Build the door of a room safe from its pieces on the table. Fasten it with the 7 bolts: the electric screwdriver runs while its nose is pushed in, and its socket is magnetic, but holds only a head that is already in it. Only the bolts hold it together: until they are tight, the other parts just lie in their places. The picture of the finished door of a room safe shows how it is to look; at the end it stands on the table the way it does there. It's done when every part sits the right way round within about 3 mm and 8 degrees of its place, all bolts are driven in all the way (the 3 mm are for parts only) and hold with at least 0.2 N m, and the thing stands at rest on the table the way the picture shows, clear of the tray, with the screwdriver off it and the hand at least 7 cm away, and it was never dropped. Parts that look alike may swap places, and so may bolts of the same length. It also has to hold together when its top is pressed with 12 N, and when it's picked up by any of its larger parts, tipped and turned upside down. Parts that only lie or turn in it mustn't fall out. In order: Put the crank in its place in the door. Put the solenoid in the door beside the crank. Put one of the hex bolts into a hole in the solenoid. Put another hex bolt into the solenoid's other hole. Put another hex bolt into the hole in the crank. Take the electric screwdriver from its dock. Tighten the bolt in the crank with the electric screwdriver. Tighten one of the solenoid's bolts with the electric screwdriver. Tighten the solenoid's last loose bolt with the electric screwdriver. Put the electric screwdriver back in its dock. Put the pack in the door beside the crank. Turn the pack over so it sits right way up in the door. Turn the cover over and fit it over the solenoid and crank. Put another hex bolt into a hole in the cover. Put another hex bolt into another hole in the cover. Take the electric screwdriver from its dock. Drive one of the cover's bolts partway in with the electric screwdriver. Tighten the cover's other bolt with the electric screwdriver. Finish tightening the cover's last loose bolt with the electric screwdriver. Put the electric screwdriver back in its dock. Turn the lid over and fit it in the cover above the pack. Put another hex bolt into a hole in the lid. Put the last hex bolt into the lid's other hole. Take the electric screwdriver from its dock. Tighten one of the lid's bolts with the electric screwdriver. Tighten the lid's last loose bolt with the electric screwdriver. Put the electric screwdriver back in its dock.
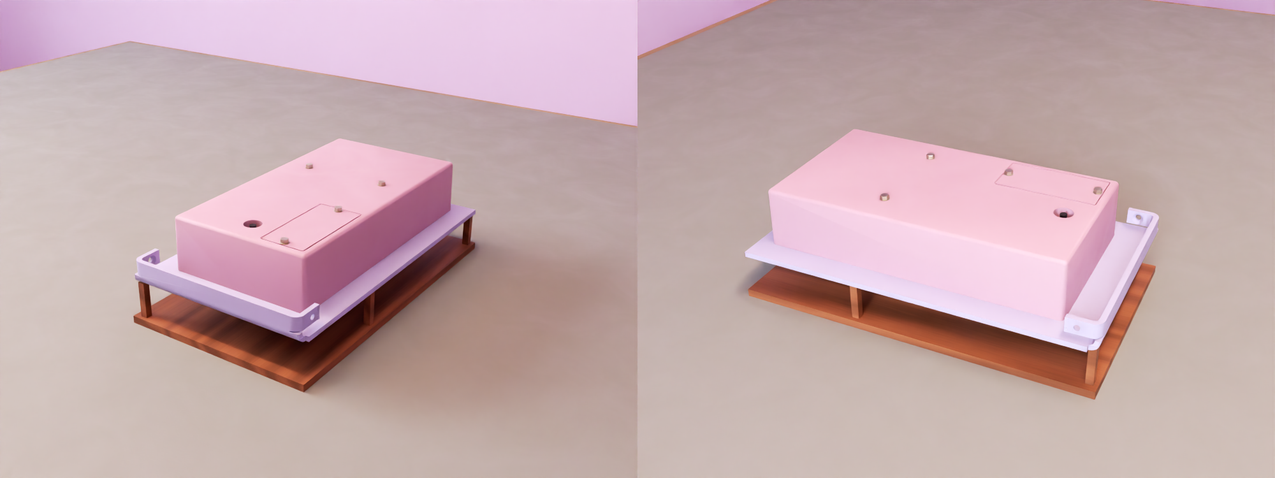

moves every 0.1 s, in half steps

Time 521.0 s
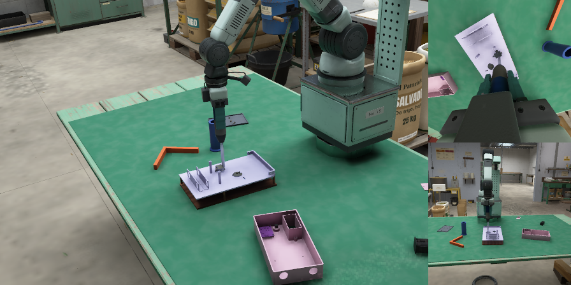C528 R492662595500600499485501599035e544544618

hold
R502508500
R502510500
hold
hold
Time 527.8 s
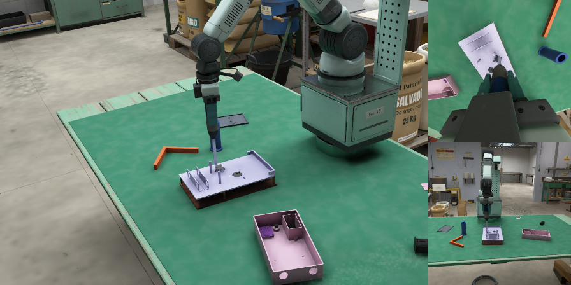C528 R486658595500600500485500599035e543545618

hold
hold
R500498500
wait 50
R500498498
R499500494
R501500492
R503500491
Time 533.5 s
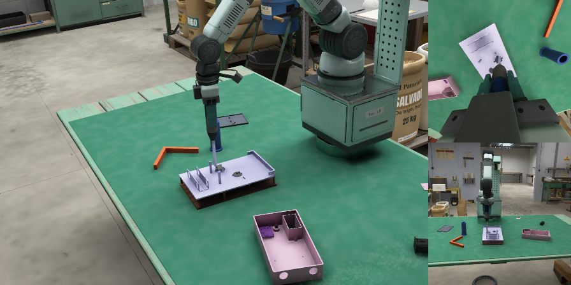C528 R486659594499600500485500599035e543546617

R501500492
R500500490
R501500492
hold
hold
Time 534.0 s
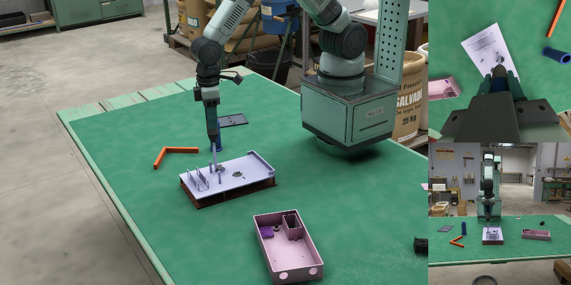C528 R486659592499600500485500599035e542546616

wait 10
R500498502
R503498504498500500500
hold
hold
hold
hold
hold
hold
hold
hold
hold
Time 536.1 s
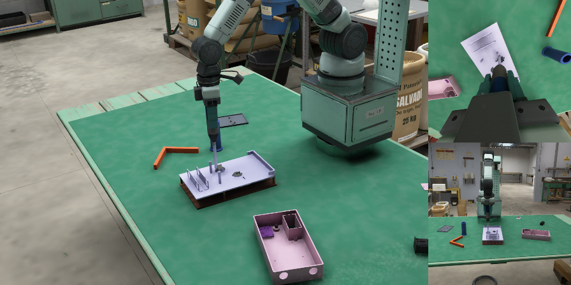C528 R486659593499600499485501599035e543546617

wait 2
R500504500
R500510500
R500514500
R500516500
hold
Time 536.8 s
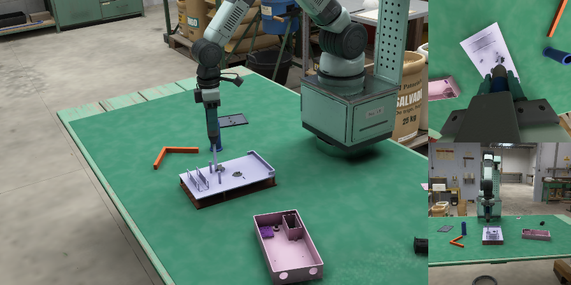C528 R486661593500600499485501599035e542547616

hold
hold
hold
R502508502
hold
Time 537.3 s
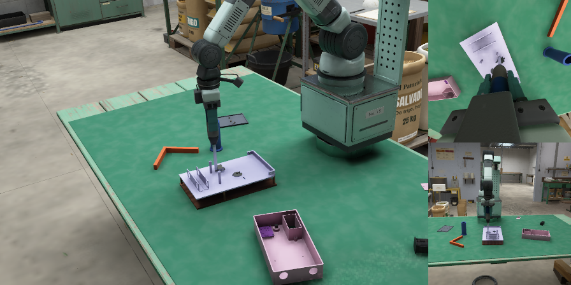C528 R486662593499600499485501599035e541547616

R500508502
R500510500
hold
hold
hold
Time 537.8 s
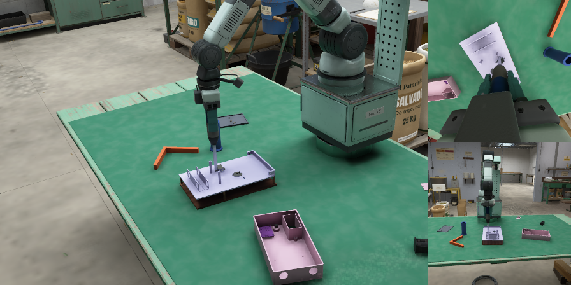C528 R486662593500600499485501599035e541547616

hold
R502510500
R502510498
R502510498502500500500
hold
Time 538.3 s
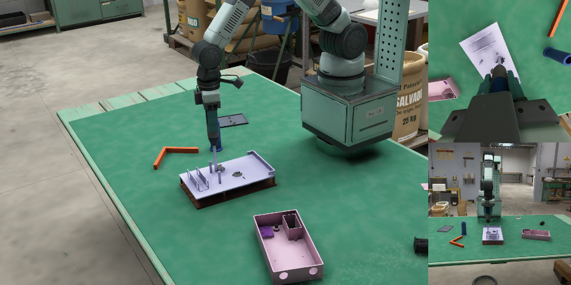C528 R486662592499600500485500599035e541548615

hold
hold
R500510500
hold
hold
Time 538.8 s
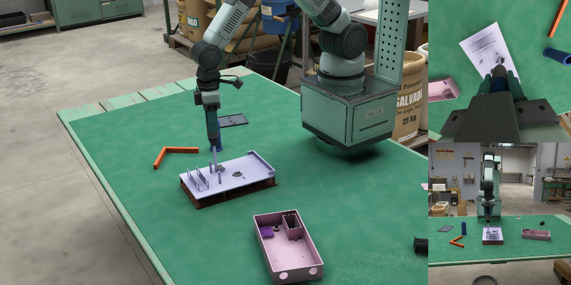C528 R486662592500600500485500599035e541548615

R502510502
hold
hold
R502510500
hold
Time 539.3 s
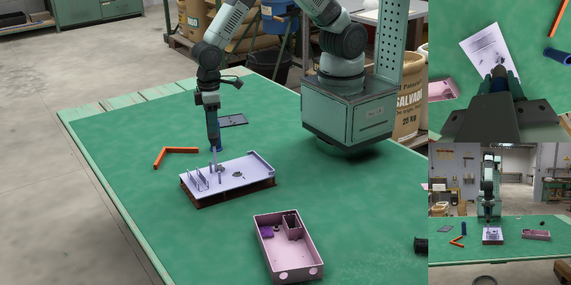C528 R486663592500600500485500599035e541548615

hold
R500510502
hold
hold
R502510500
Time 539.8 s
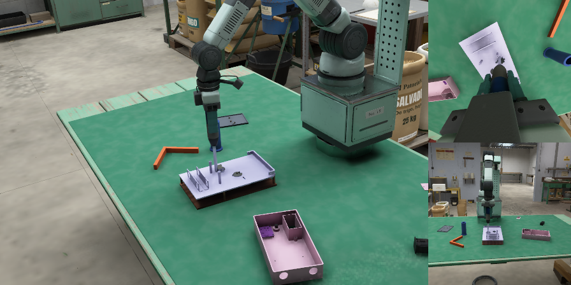C528 R486663592500600500484500599035e541548615

hold
R502512500
hold
R502510502
hold
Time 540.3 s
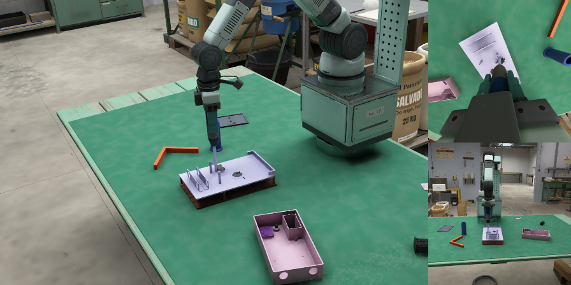C528 R486663592499600500485500599035e541548615

hold
hold
hold
hold
R502512500
hold
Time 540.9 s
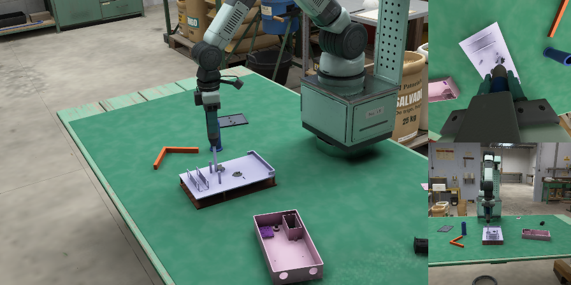C528 R486663592500600500485500599035e541548615

R502510500
hold
hold
hold
hold
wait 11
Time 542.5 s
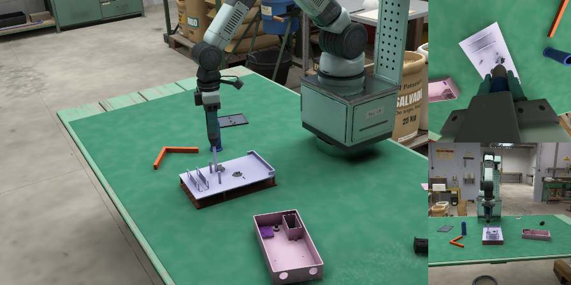C528 R486663592499600500485500599035e541548615

hold
hold
hold
hold
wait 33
R502508502
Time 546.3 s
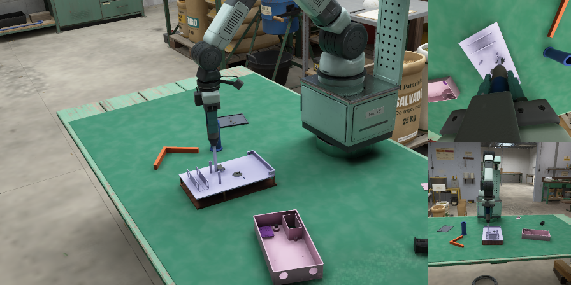C528 R486663592499600500485500599035e541548615

R500496500
R500480502
R500470514500510500500
R501464528498522500500
R498468543502530498500
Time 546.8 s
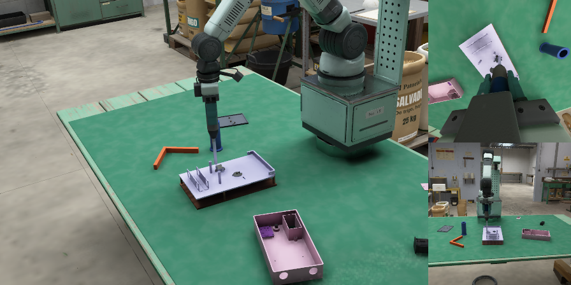C528 R486657596499600499496501600035e544545617

R496472547502532500500
R496472556500538500500
R497472562500540500500
R497470565500546500500
R500466569500552500500
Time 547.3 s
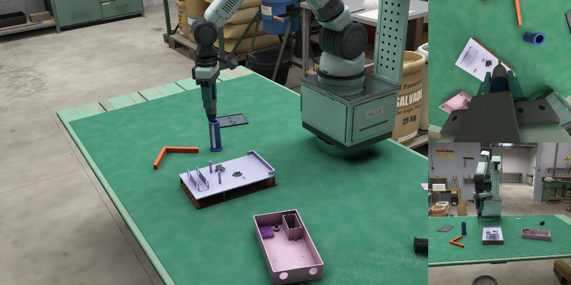C528 R485650612500600500533500594035e548540623

R500462577500558500500
R498460580500560500500
R498462580500558500500
R500462579500558500500
R502464577500556500500
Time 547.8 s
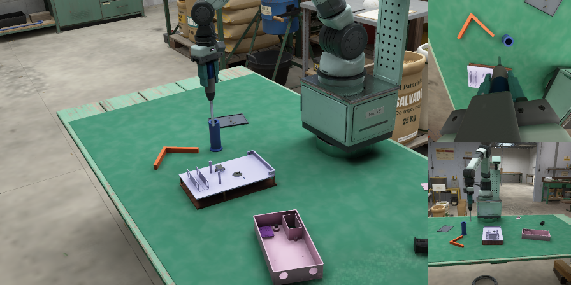C528 R485640633500600500578501563035e553536630

R502470571500550500500
R501482565500544500500
R502498555502538500500
R502534536502526500500
R504568520500514500500
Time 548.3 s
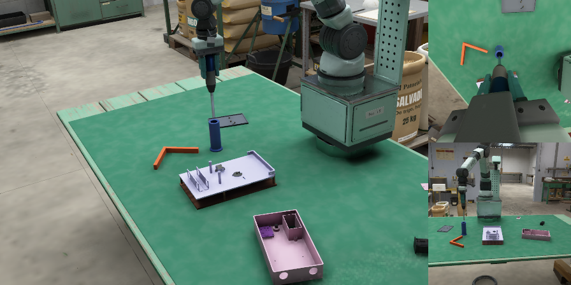C528 R486642647500600500594500533035e552535633

R501586506500506500500
R498588502
R498580502
R498566502
R500556500
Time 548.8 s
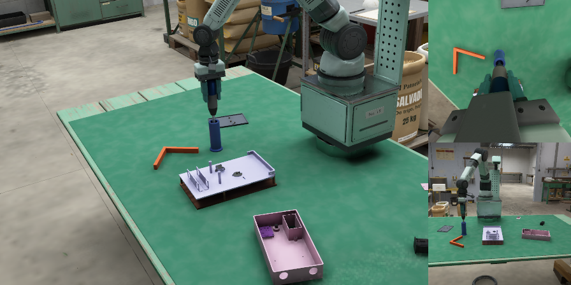C528 R486664648500600500595500531035e539544632

R500548498
R500534500
R500524500
R500510500
R500504500500500500537
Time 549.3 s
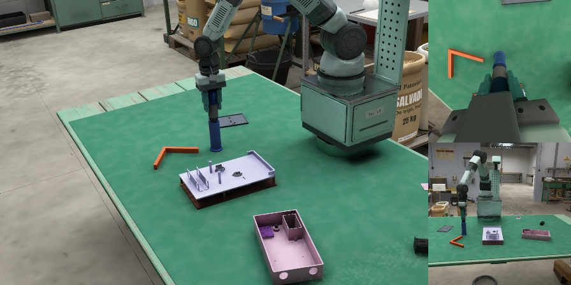C528 R486671648500600500595500531035e534548632

hold
hold
hold
hold
hold
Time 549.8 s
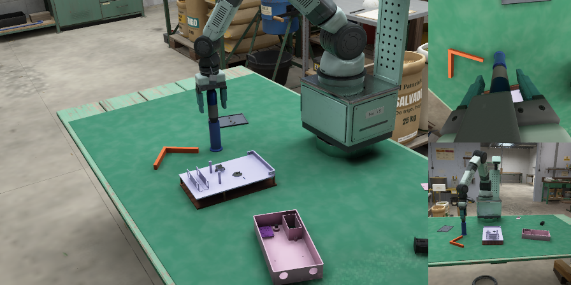C528 R486671648500600500595500531072e534549632

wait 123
R500498500
R500484500
R500466500
R500440500
R500420500
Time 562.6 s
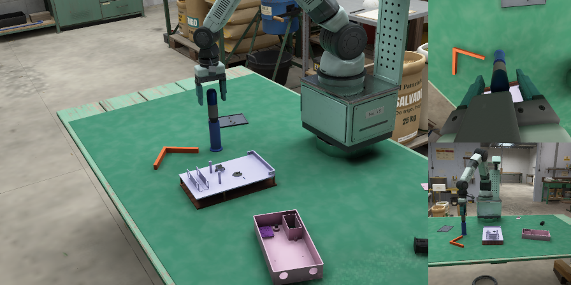C528 R486662648499600500595500532072e538545632

R505408491500496500500
R510406478498490498500
R518438452498478498500
R525478426498468498500
R531510413498464498500
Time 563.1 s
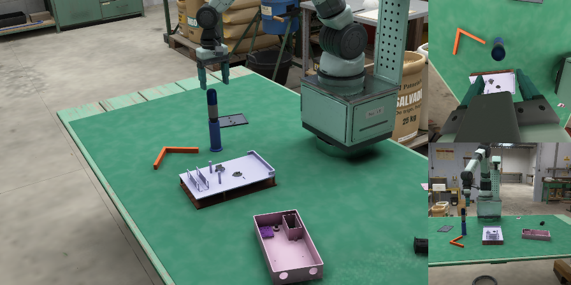C528 R490646636500600498588501548072e552536631

R535524410498462498520
R535528410498460498500
R531526411497460496500
R531526413497462496500
R534526415497462496500
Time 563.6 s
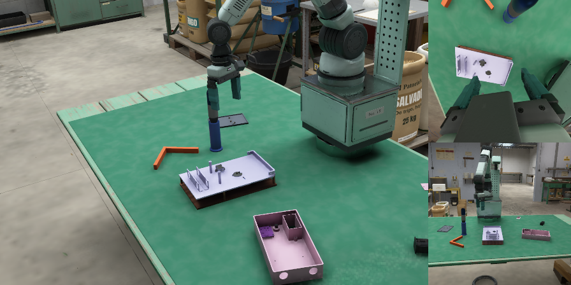C528 R499653612503600497565500576092e554536624

R535526412498462498500
R535526412498462498500
R538526416497462496500
R538526418497462496500
R542526417498462498500
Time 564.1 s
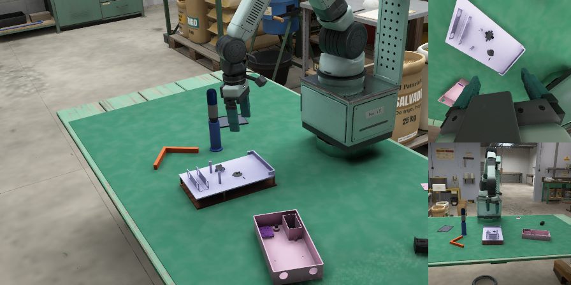C528 R509660589507600497534500594092e553540615

R544526417500462498500
R544524417499462496500
R542522419499462496500
R546524419499462496500
R551526420499462496500
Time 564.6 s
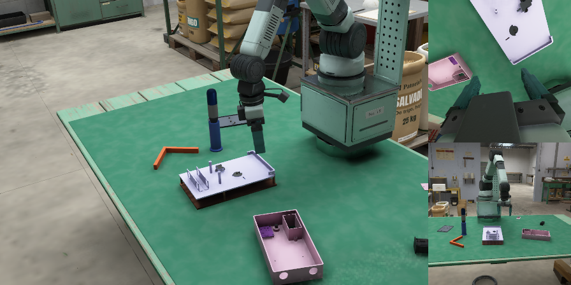C528 R521667567510599501498500600092e554545603

R557528419500464498500
R563528420500464498500
R567526419499464496500
R567526419499462496500
R567526421500462498500
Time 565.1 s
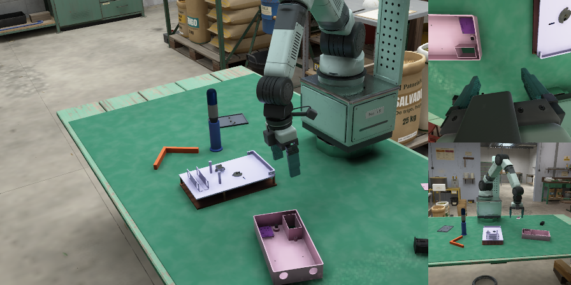C528 R537674547512599504467500594092e557553590

R568526423500464498500
R569526421502464498500
R569526423502464498500
R576524425502464498500
R579522433502466498500
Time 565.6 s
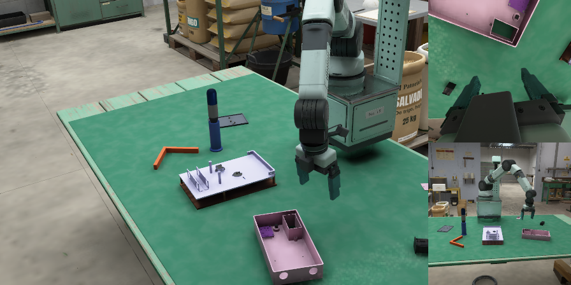C528 R558681525512599511435500576092e565564576

R589520439500466498500
R588520448500468498500
R592520449502470498500
R591520451502470498500
R593520453502468498500
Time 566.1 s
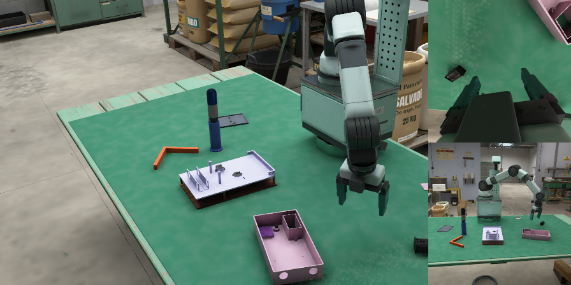C528 R583686510510598515415500553092e577575565

R589520454502470500500
R591520453502470500500
R589520454502470500500
R582518459502472498500
R573516465500476498500
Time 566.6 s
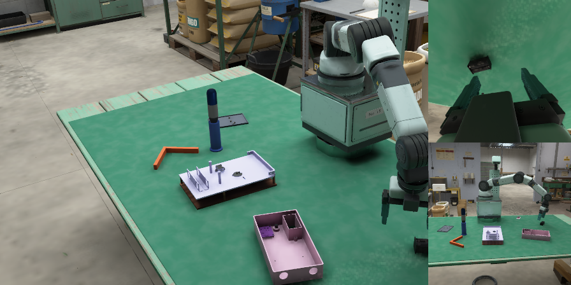C528 R606691499506598520404500528092e591591557

R554522474500482500500
R542532484500488500500
R523534494500494500500
R510528500
R502518502
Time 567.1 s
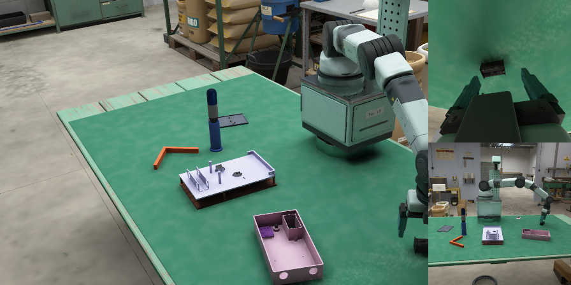C528 R614699496504598520402500520092e598602555

hold
hold
hold
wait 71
R510508498
R522518496500500500478
